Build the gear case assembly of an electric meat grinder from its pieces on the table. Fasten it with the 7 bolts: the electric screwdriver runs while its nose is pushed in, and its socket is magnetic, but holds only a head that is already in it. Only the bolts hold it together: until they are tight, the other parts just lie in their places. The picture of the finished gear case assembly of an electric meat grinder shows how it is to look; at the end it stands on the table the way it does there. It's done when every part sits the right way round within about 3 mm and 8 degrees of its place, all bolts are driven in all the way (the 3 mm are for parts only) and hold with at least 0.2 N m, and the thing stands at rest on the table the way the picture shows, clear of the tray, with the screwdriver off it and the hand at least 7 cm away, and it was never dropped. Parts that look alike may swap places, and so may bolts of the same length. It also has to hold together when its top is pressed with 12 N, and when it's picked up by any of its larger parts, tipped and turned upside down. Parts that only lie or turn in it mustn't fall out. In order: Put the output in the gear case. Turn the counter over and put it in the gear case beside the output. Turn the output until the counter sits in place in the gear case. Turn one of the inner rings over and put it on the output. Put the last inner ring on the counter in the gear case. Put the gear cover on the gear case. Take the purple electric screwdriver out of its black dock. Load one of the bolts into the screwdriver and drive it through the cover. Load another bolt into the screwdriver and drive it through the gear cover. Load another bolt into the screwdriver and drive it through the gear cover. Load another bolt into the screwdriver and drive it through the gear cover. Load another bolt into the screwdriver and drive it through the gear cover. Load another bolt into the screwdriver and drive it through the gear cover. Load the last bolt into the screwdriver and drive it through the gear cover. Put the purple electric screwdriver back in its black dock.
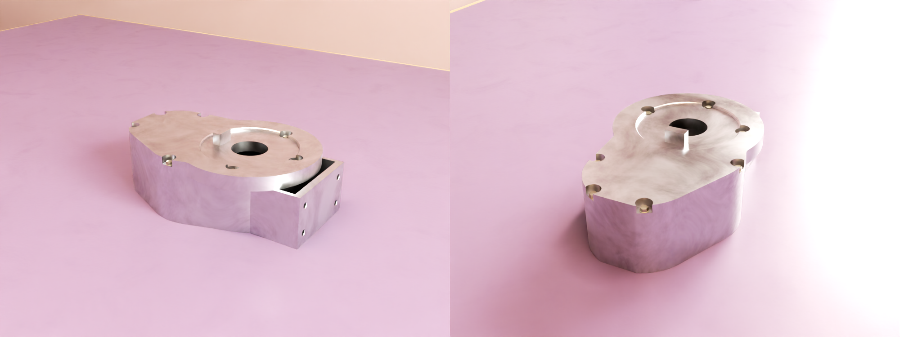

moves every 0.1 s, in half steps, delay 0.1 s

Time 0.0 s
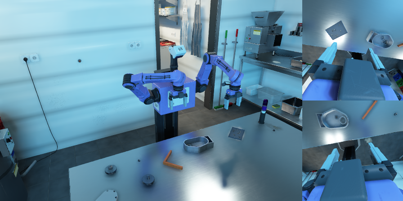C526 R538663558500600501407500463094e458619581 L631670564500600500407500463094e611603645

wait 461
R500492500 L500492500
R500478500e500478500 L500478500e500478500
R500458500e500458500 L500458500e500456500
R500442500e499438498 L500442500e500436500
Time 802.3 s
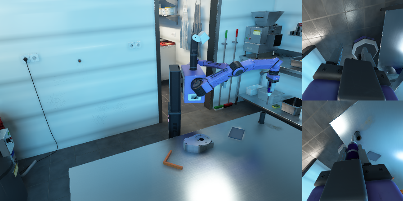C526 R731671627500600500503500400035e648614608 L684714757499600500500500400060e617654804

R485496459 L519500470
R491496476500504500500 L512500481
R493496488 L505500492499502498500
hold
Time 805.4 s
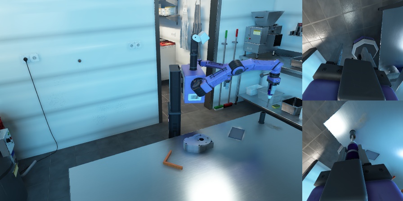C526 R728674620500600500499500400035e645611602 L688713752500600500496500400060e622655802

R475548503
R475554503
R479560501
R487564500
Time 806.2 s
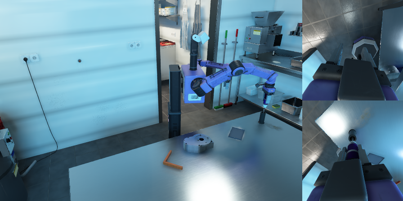C526 R723696620500600500498500400035e646613600 L688713751500600500496500400060e622655802

R500560500
R498548501e513522495
R498532501
R498520501
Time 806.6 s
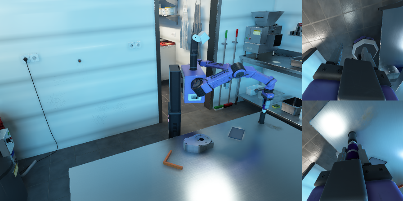C526 R723706620500600500498500400035e648617600 L688713752500600500496500400060e622655802

hold
hold
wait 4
R499502498499500498519
hold
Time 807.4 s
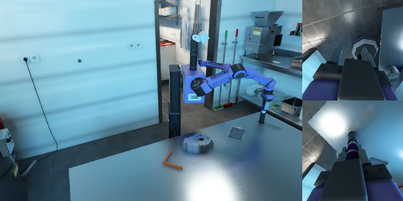C526 R723707620500600500498500400035e649618599 L688713752500600500496500400060e622655802

hold
R500500500500500500500
R500496500
R501488502
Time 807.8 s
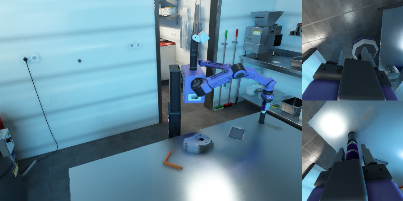C526 R723707620501600500498500400054e649617599 L688713752500600500496500400060e622655802

R501476502
R500456500
R500438500
R498424501
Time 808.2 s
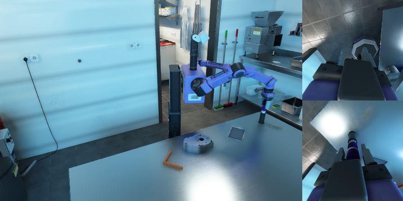C526 R723701620501600500498500400054e647615599 L688713752500600500496500400060e622655802

R498418501
R497420499
R499430498
R499446498
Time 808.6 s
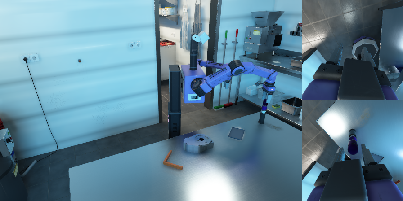C526 R723687620501600500498500400054e644610600 L688713752500600500496500400060e622655802

R500466500
R500482500
hold
hold
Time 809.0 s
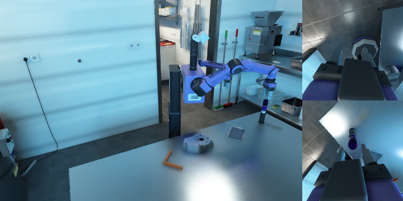C526 R723682620501600500498500400054e643609600 L688713752500600500496500400060e622655802

hold
hold
hold
hold
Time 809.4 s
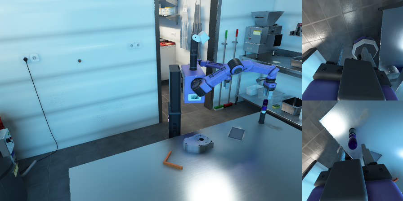C526 R723682620501600500498500400054e643609600 L688713752500600500496500400060e622655802

hold
hold
hold
hold
